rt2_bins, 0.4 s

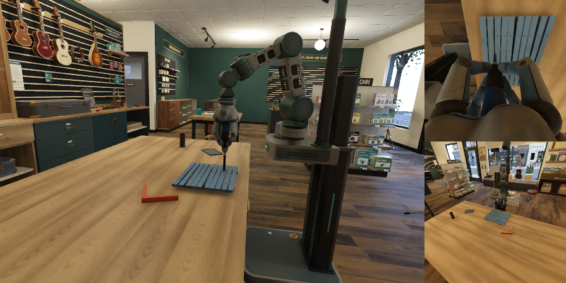R 371 277 194, -1 -1 -100, 69 -73 0, 25, tips 0 -23 155, 22 0 156, 0 21 155, -22 0 156. Base. Camera 289 1224 398, 14 -97 -21, -99 -15 4

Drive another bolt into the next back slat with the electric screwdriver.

0 135 168 126 128 128 128 238 128 128 128 128 128 128 128 128 128 128 128 128 128 128 128
